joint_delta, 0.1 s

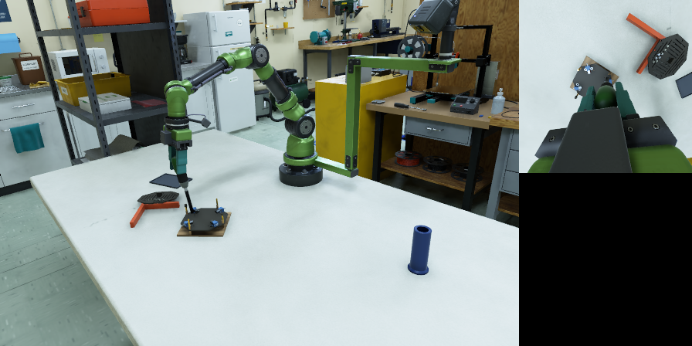R joints 12 29 16 80 -32 77 -15, 499 -14 191, 12 -3 -99, -3 -100 2, 37. Camera 946 965 590, -56 -73 -38, -77 63 -6

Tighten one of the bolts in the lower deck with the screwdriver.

R502500501509506485506463
